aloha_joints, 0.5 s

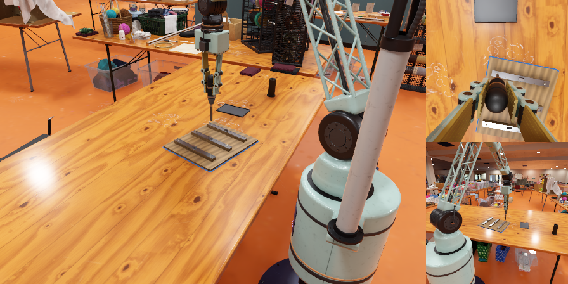R joints 25 24 113 0 43 76, 625 -279 199, 0 -1 -100, -98 19 0, 35. Torso joints 5. Base. Camera -7 943 728, 39 -77 -50, -89 -46 1
[0.439, 0.414, 1.977, -0.003, 0.753, 1.331, 0.20, 0.005, 0.000, 0.000, 0.000]

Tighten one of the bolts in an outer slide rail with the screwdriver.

[0.438, 0.418, 1.983, -0.003, 0.742, 1.333, 0.00, 0.005, 0.000, 0.000, 0.000]
